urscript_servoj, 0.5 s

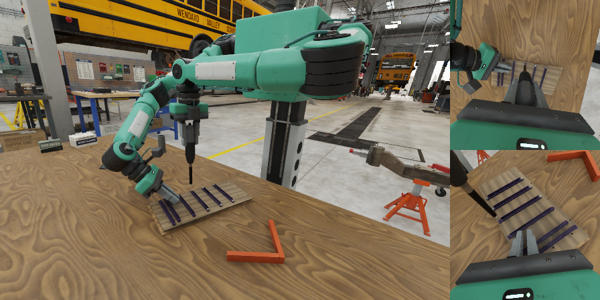R joints 57 22 -86 61 -67 79 -109, 550 -63 791, -53 48 -70, 67 74 0, 9. L joints 75 10 -91 100 -105 89 -16, 475 -72 964, 0 0 -100, -96 29 0, 30. Torso joints 726. Base. Camera 887 406 1155, -74 -59 -33, -64 77 4
servoj([1.0019, 0.3765, -1.5002, 1.0580, -1.1774, 1.3712, -1.9083]) # right
rq_move(234) # right
servoj([1.3165, 0.1707, -1.5884, 1.7471, -1.8282, 1.5598, -0.2799]) # left
rq_move(186) # left
set_torso([0.726])
set_base([0.000, 0.000, 0.0000])

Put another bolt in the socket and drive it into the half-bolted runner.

servoj([1.0013, 0.3765, -1.5002, 1.0576, -1.1783, 1.3699, -1.9096]) # right
rq_move(233) # right
servoj([1.3033, 0.1671, -1.6007, 1.7422, -1.8435, 1.5485, -0.2774]) # left
rq_move(209) # left
set_base([0.000, 0.000, 0.0001])
